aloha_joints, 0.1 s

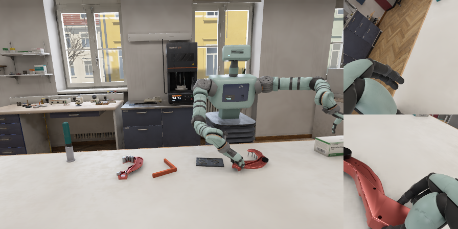R joints 49 20 -4 57 88 -96 10, 586 -154 25, -38 34 -86, 80 58 -12, 23, tips 13 13 104, 12 61 105, 5 37 53. L joints 72 78 -70 99 85 -101 131, 550 421 158, 0 0 -100, -53 -85 0, 60, tips 13 -3 105, 17 -75 106, 3 -76 105. Torso joints 222. Base. Camera 1516 -540 515, -97 6 -22, 6 100 -3
[1.258, 1.366, -1.219, 1.725, 1.477, -1.756, 2.295, 0.74, 0.013, -0.003, 0.105, 0.017, -0.075, 0.106, 0.003, -0.076, 0.105, 0.859, 0.347, -0.068, 0.992, 1.542, -1.677, 0.173, 0.29, 0.013, 0.013, 0.104, 0.012, 0.061, 0.105, 0.005, 0.037, 0.053, 0.222, 0.000, 0.000, 0.000]

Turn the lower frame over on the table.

[1.257, 1.366, -1.219, 1.725, 1.477, -1.756, 2.295, 0.74, 0.013, -0.003, 0.105, 0.017, -0.075, 0.106, 0.003, -0.077, 0.105, 0.860, 0.346, -0.072, 0.994, 1.536, -1.675, 0.175, 0.11, 0.014, 0.026, 0.102, 0.014, 0.048, 0.102, 0.005, 0.037, 0.053, 0.222, 0.000, 0.000, 0.000]
